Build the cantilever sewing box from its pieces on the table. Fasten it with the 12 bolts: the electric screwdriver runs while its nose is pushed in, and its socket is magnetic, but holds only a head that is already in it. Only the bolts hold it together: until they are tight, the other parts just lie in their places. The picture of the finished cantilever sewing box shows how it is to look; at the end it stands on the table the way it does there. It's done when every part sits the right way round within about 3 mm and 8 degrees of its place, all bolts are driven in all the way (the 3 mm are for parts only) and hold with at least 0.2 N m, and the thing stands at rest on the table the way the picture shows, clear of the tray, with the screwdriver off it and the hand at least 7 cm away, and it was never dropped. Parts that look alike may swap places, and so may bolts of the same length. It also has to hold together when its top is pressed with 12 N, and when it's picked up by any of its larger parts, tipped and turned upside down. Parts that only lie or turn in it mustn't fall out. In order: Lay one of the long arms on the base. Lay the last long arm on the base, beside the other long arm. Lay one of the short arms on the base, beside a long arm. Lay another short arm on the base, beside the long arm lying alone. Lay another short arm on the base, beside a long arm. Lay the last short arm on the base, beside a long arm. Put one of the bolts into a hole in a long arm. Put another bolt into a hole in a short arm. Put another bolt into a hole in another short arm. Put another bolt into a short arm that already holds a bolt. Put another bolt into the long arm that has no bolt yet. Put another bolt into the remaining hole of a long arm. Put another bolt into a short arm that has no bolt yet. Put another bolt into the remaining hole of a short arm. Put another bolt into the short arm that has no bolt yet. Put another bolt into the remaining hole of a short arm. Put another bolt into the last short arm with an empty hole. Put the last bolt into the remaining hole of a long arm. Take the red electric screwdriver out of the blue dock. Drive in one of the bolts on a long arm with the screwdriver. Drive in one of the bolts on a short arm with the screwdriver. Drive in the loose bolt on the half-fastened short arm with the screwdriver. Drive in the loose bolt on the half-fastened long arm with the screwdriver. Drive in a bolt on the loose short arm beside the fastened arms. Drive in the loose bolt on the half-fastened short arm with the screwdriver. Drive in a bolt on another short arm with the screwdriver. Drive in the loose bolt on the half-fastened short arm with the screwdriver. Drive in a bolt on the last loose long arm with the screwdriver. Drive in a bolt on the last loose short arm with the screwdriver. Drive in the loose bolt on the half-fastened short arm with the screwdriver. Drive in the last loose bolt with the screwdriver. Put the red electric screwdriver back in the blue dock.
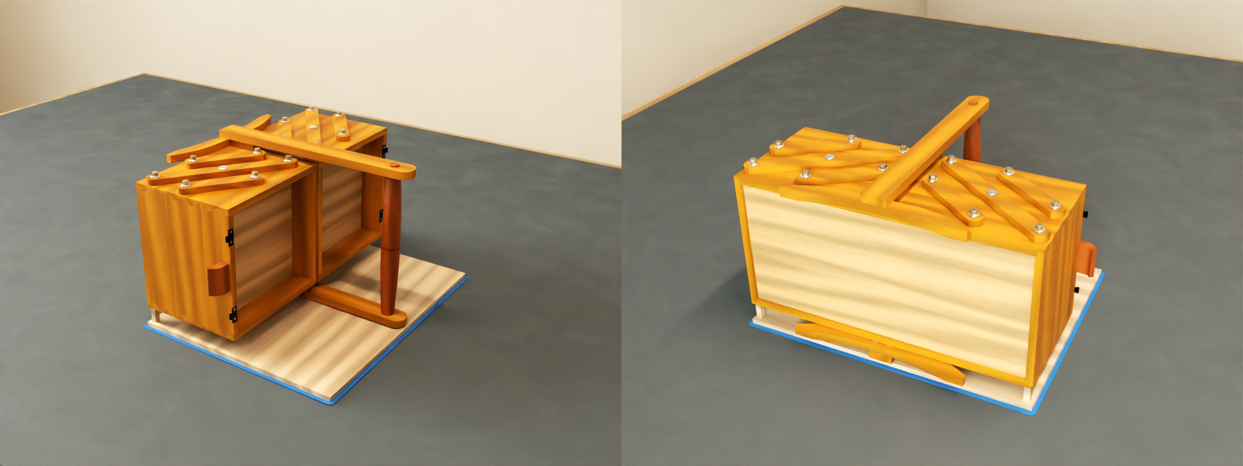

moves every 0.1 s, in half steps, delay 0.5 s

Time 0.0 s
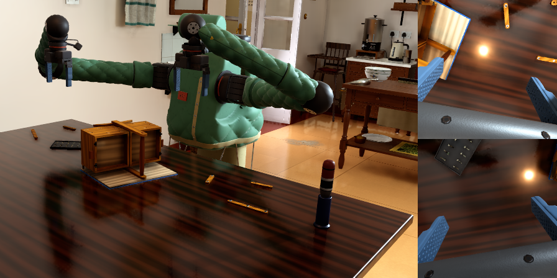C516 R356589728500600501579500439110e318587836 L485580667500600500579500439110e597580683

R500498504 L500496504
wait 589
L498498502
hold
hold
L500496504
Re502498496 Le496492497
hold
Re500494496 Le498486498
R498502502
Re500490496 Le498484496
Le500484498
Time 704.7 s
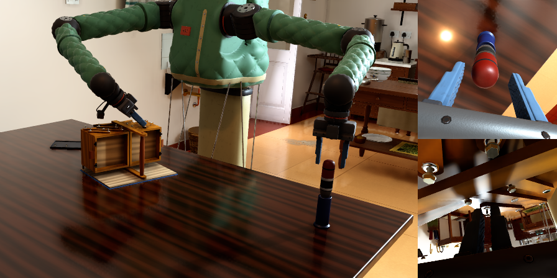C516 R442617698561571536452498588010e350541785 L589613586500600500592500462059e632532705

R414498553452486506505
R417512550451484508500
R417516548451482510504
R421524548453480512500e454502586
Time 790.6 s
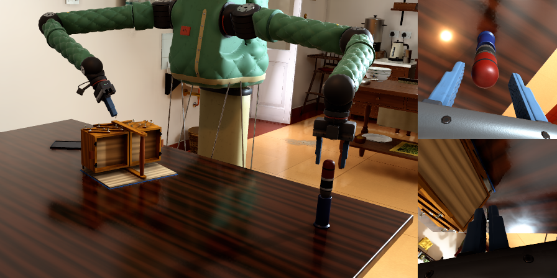C516 R410618735549581467466552578006e313541855 L589613586500600500592500462059e632532705

R567492472537524486500
R560512477523514491500
R540524485512508497500
R522528495
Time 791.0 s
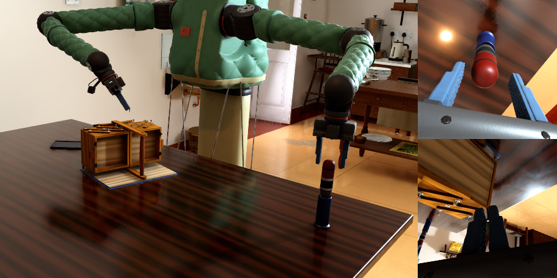C516 R424610728558579482496525597006e317538838 L589613586500600500592500462059e632533705

R504520502
hold
hold
R500496502500500500500
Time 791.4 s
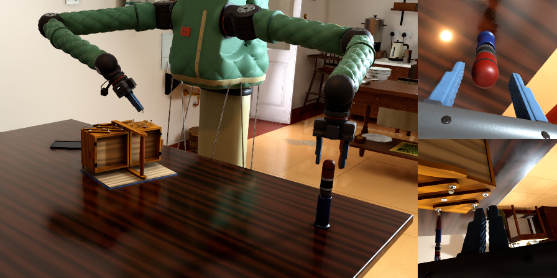C516 R438611721563577492512501599006e323540823 L589613586500600500592500462059e632533705

hold
hold
hold
hold
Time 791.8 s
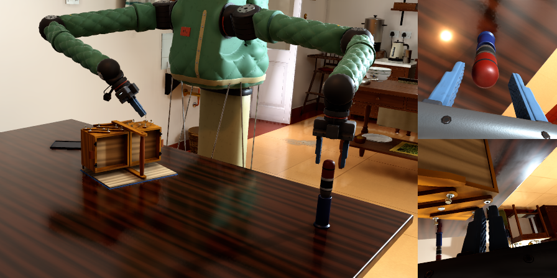C516 R439614721563577491513500599006e325542820 L589612586500600500592500462059e632532705

hold
hold
hold
hold
hold
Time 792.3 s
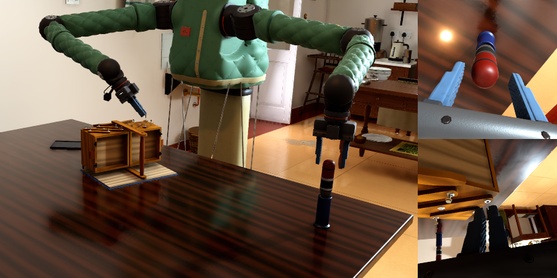C516 R440614721563577492513500599006e325542820 L589613586500600500592500462059e632533705

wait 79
R500500504
R500504504498502500500e505502491
R500506504496502500500
R500504504
R501506506
R500502504
R502502504
hold
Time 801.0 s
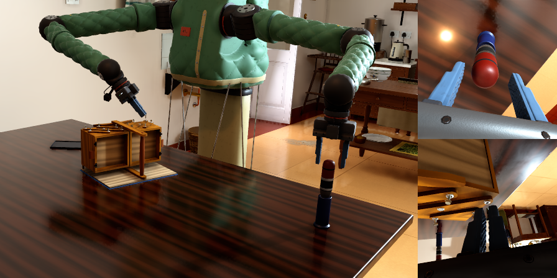C516 R440615721563577491514500599006e325542820 L589613586500600500592500462059e632532705

R500500504
hold
R498500504
R498500502
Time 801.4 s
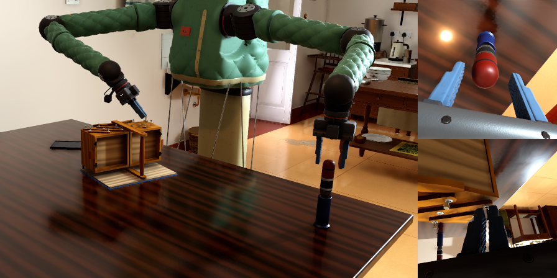C516 R440616721563577490514502599006e325542820 L589613586500600500592500462059e632532705

hold
R498500500
R498502502
R500504502
R500502504
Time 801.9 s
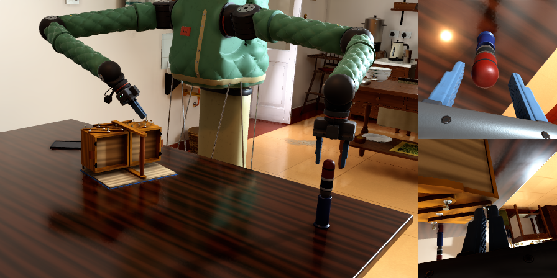C516 R440617722563577490514502599006e325542820 L589613586500600500592500462059e632532705

hold
hold
hold
hold
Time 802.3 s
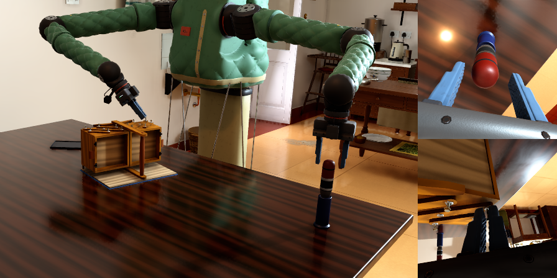C516 R440617721563577490514502599006e325543820 L589613586500600500592500462059e632532705

hold
hold
hold
hold
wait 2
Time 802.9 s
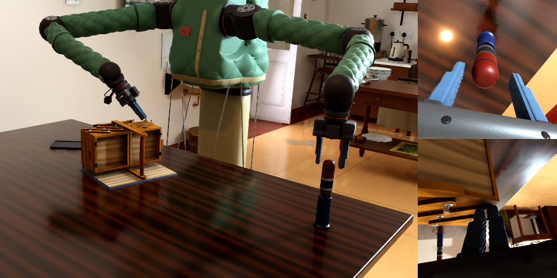C516 R440618721563577490514502599006e325543820 L589613586500600500592500462059e632532705

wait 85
R500498502500500500514
R500498502500500500504
hold
hold
hold
hold
R497488504 L498506504
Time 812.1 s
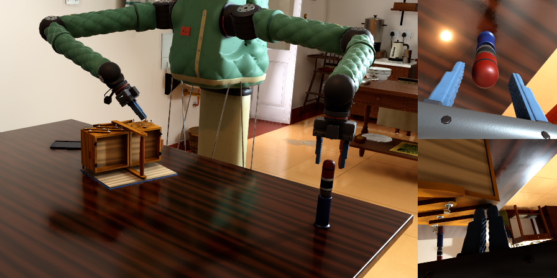C516 R440618721563577490514502599010e325543820 L589613586500600500592500462059e632532705

R493470507 L498530504
R475456507498508498505 L497550504500500500491
R449450508495520495500 L497556504
R425452513495532489510 L496546502500500498487
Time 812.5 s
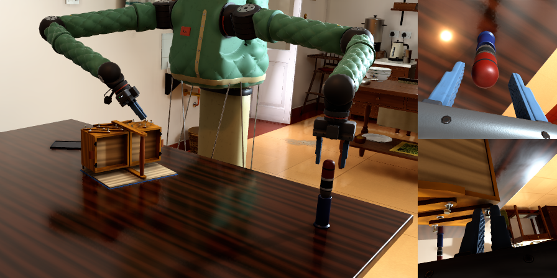C516 R440618721563577490514502599010e325543820 L589613586500600500592500462059e632532705

R411456513492540485500 L497532504
R409462515492542483510 L497516504
R409466517492540483500 L500506504
R411472517492540481500 L500500502500500502460
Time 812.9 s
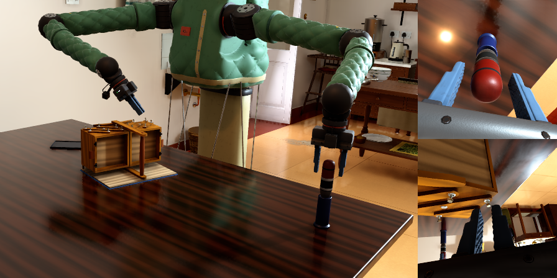C516 R436612722563576487518502598015e323540823 L589621586500600500592500462057e631534704

R409480515491540479500 L502498502500500500460
R419492514494532483500 L498496502498500500490
R429508513495520489500 L498496502498500500490
R451514508497508494500 L500496502500500500490
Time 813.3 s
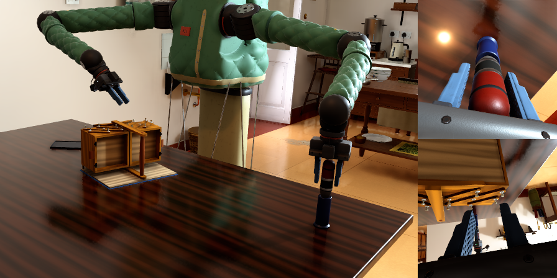C516 R418603724564568465545504589033e315538845 L588627587501600500592499462046e629536703

R476508505
R496500502
L498496502
hold
